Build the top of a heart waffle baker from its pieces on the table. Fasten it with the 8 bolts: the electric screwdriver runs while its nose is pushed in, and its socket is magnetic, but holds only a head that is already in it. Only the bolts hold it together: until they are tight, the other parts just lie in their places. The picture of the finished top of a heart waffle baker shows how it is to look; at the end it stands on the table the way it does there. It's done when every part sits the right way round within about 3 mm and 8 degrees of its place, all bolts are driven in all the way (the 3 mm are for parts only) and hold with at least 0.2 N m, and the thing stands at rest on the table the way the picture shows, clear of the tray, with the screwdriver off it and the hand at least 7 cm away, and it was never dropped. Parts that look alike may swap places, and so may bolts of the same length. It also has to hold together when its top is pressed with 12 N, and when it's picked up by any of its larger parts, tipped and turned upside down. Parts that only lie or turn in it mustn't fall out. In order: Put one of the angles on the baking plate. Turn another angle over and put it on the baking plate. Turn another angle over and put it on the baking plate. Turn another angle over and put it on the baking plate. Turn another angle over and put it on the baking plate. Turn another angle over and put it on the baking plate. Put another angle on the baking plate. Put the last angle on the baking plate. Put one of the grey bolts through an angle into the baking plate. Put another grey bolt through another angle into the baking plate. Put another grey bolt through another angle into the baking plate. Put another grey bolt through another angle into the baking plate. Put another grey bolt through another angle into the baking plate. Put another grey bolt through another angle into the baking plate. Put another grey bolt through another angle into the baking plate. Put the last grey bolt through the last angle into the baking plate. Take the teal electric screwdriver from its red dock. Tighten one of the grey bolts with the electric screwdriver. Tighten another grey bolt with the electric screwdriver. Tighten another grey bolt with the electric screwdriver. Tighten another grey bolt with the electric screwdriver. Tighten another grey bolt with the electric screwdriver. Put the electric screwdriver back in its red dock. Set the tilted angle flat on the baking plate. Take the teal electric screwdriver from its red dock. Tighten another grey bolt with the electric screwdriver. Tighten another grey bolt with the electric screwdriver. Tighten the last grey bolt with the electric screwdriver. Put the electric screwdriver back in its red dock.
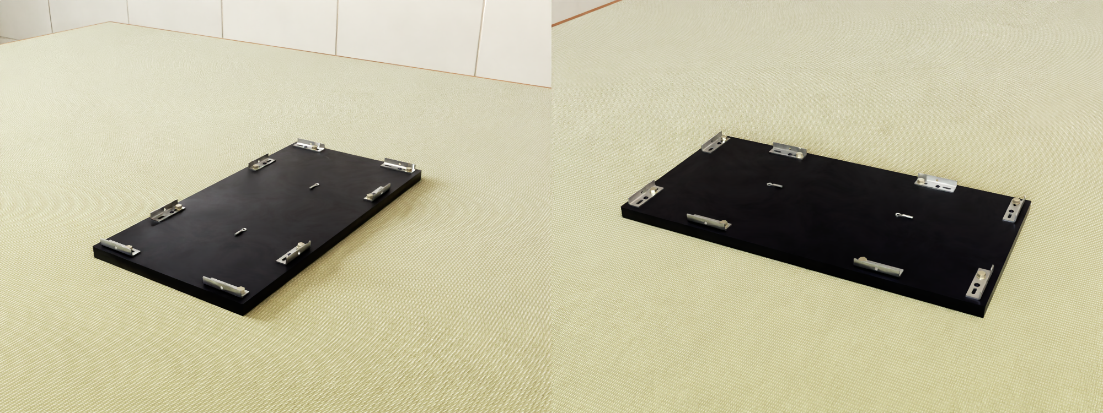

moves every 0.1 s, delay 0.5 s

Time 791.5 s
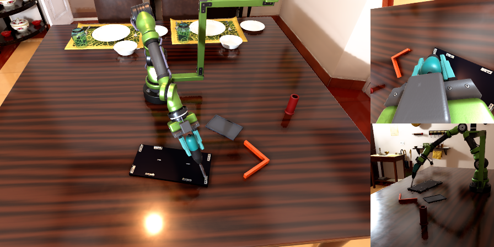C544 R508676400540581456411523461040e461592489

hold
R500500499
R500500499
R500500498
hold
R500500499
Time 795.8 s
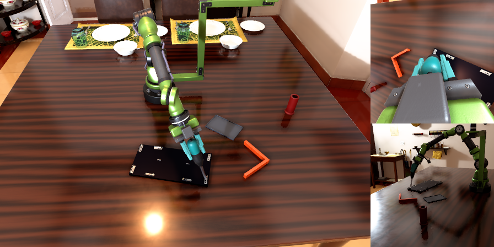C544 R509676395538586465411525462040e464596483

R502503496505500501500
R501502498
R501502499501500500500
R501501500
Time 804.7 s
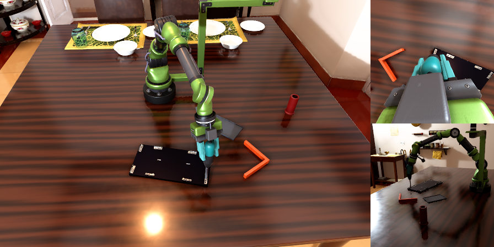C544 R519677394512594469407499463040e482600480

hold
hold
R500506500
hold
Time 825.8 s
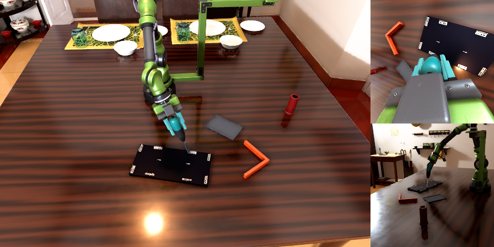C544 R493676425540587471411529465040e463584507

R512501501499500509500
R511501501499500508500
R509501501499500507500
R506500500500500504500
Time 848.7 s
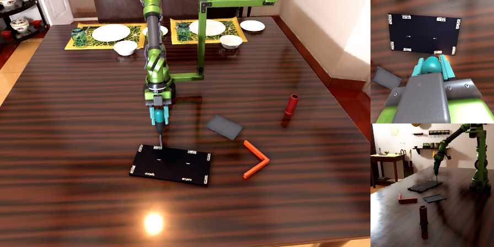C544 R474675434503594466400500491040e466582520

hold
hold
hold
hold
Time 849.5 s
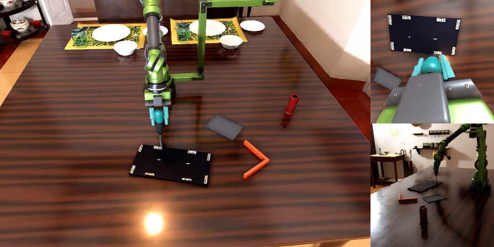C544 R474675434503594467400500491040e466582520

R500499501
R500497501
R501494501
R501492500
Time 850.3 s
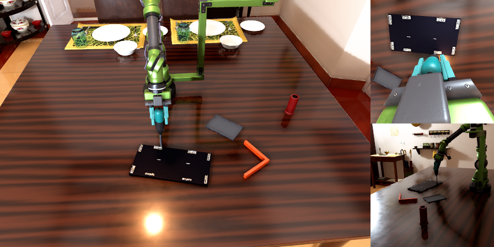C544 R474675434503594466400500491040e466582520

R499494494
R500497497
hold
hold
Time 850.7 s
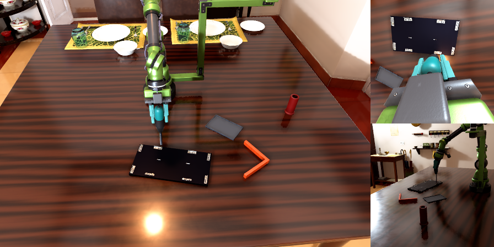C544 R474671433503594466400500491040e466582521

R500499500
hold
hold
hold
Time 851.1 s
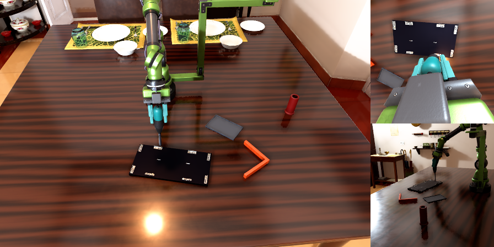C544 R474669430503594467400500491040e466582519

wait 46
R499499500
R498500500499500499500
R495502502499500496500
R490504503499500492500
R486506504499500489500
R485507504498500488500
R485508504498500488500
R485508504498500489500
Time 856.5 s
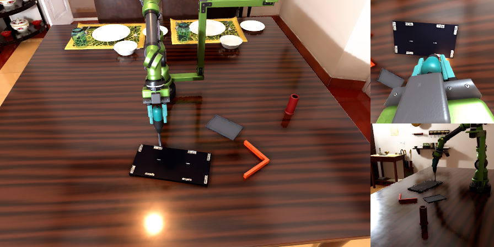C544 R473669430504594466400501491040e466582520

R488507503498500491500
R493504502499500495500
R496502501499500498500
hold
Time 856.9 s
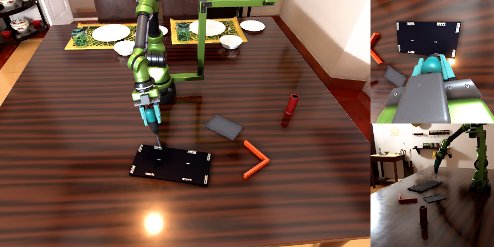C544 R468672432518592464402516491040e464582520

hold
hold
hold
hold
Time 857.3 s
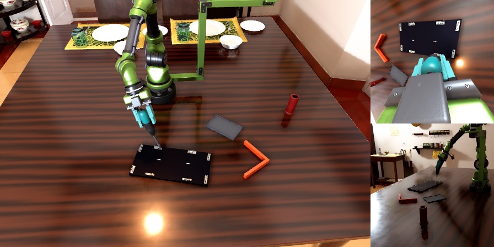C544 R463675433530587462405529491040e462582517

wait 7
R501500501
hold
hold
hold
R499500500
hold
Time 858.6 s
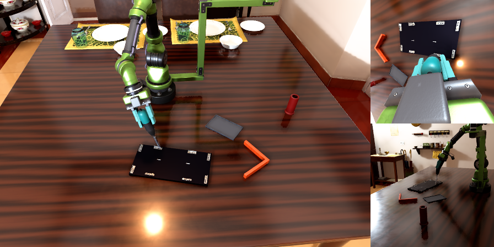C544 R463675433530587462405529490040e462582517

hold
hold
R500500500
hold
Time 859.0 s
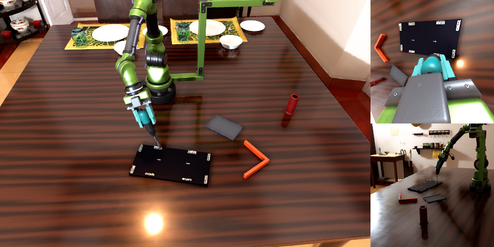C544 R463676433530587462405529490040e462582517

R500500500500500500500
hold
R501500499
R502500499
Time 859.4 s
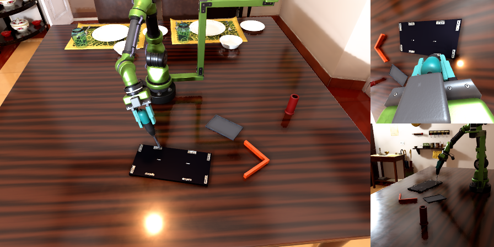C544 R463676433530587462405529490040e462582517

hold
R502499499
R503499499
hold
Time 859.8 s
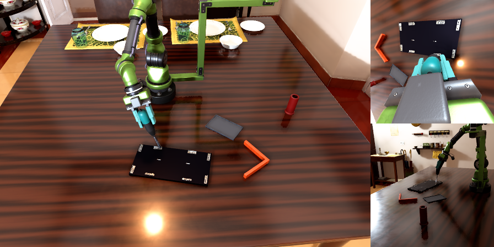C544 R463676433531587462405529490040e462582517

R501500500
R501500500
hold
hold
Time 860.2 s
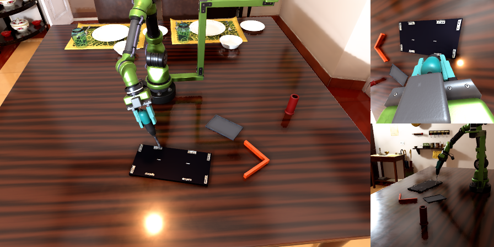C544 R464676433530587462405529490040e462582517

hold
hold
hold
hold
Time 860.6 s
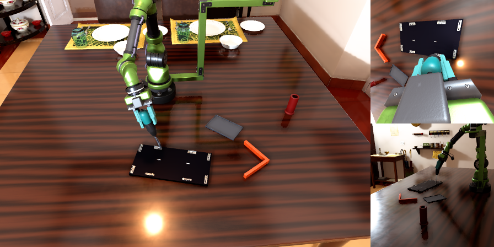C544 R464676433530587462405529491040e462582517

hold
hold
hold
hold
R501499500500500500500
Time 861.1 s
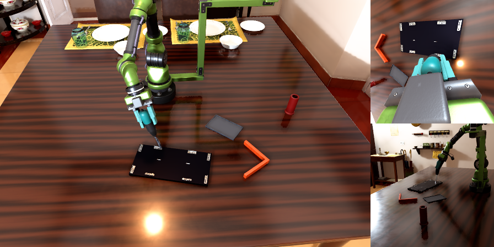C544 R464676433530587462405529490040e462582517

R503499499501500502500
R506498499501500505500
R508498499501500507500
R509499498501500508500
R510500498502500509500
R511500498502500510500
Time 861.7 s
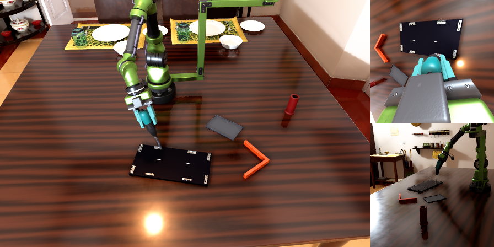C544 R464676433530587462405529491040e463582517

R510501498501500510500
R509501498501500509500
R508501498501500508500
R505501499500500505500
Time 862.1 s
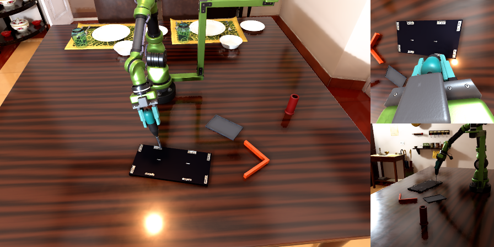C544 R468675432521591463402519491040e464582519

R502500500500500502500
hold
hold
hold
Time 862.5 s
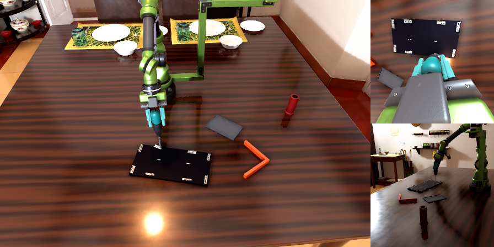C544 R472675431507594466400505492040e465582518

hold
R500499500
hold
hold
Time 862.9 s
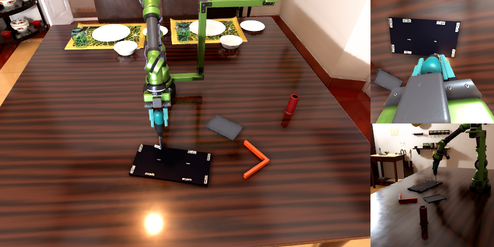C544 R474675431503594467400500492040e466582518

hold
hold
hold
hold
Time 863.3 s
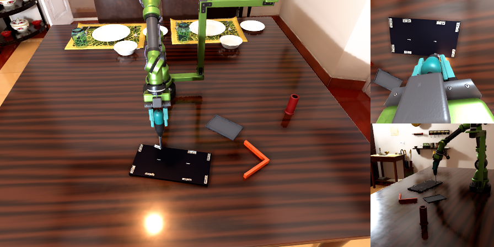C544 R474674431503594467400500492040e466582518

hold
hold
hold
hold
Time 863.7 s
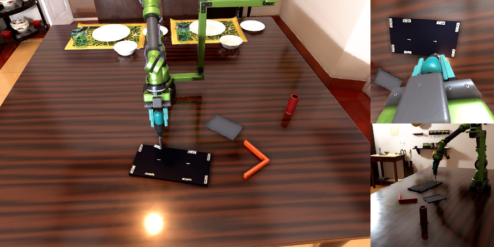C544 R474674431503594467400500492040e466582518

hold
hold
hold
hold
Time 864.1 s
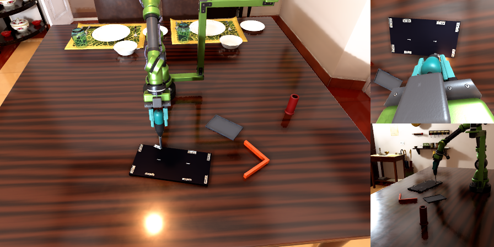C544 R474674431503594467400500492040e466582518

hold
hold
hold
hold
hold
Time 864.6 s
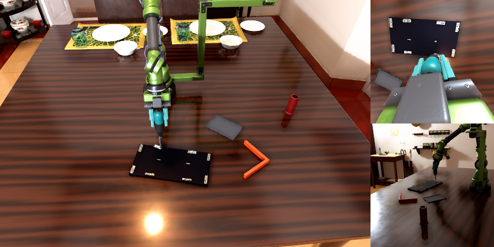C544 R474674431503594467400500492040e466582518

hold
R499499500
R499498500
R499495500
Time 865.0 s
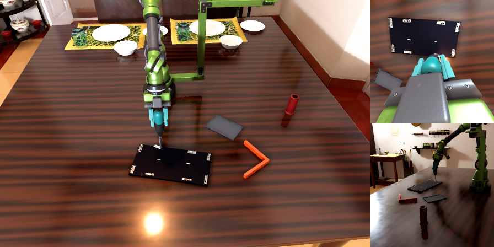C544 R474674431503594467400500492040e466582518

R499492499
R498491498
R497490498
R497490497
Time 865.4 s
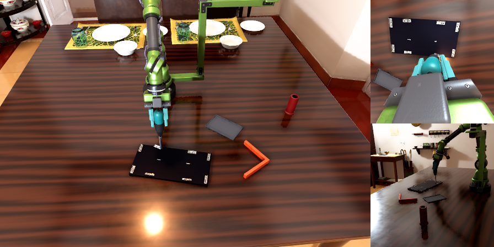C544 R474674431503594467400500492040e466582518

R498493498
hold
R500498500
hold
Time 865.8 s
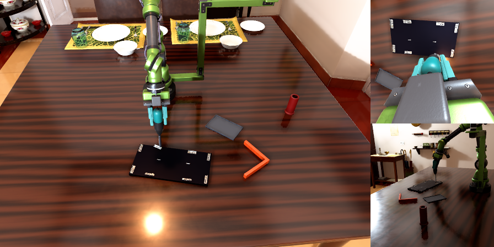C544 R473672431503594467400500492040e466582519

hold
hold
hold
hold
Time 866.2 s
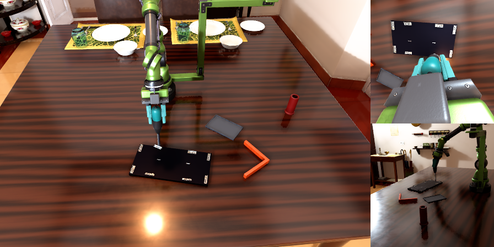C544 R472669430503594467400500492040e466582519

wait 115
R498499500
R493499501500502501500
R485499503500505501500
R477499505500507500500
R471500506500509499500
R469500507500510500500
R473499506500509501500
R480499504500507500500
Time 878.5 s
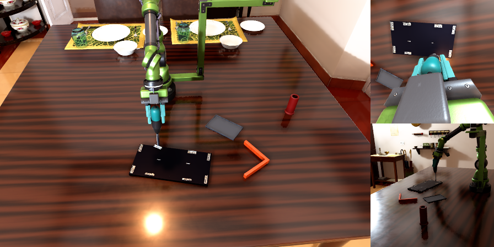C544 R471669430502594467400499493040e466582519

R488499502500504500500
R494499501
hold
hold
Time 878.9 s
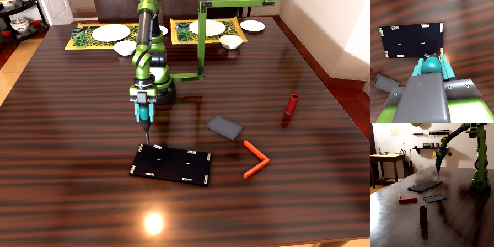C544 R459669433498594467400500506040e465581522

R500499500
hold
hold
hold
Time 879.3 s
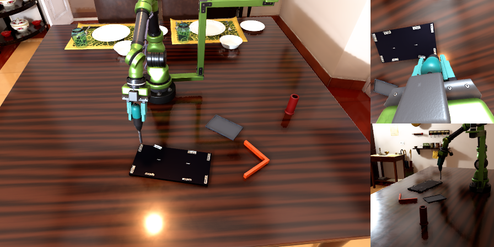C544 R453669434495594467401499513040e464581522

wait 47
R500499500499501500500
R500499501
R501500502499500500500
R501502504497500500500
R502503506496500501500
R502504507496500501500
R502504506496500501500
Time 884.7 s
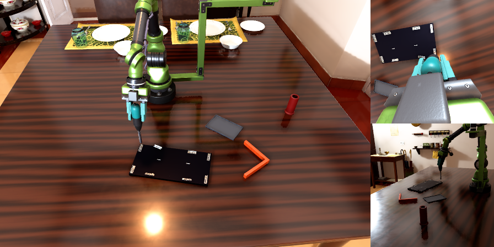C544 R453669434495594466401500513040e464581523

R501505507496500501500
R501505507496500501500
R501504506496500500500
R501503504497500500500
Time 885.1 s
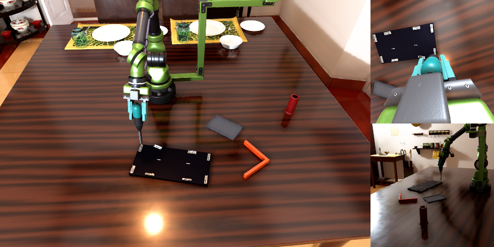C544 R453670435494593463401499513040e465581525

R501501502498500500500
R500500502
hold
hold
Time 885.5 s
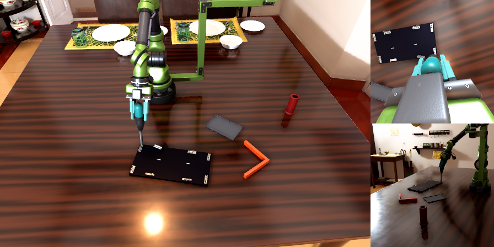C544 R454673439493590456401499513040e465581529

hold
hold
hold
hold
